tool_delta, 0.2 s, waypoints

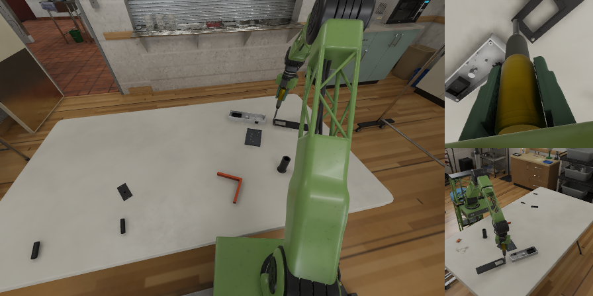R 359 572 926, -10 99 -9, 77 1 -64, 35. Base. Head 2 48. Camera 747, 0 74 67, 100 0 0

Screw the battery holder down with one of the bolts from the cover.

R500501504500500500466 B500500500
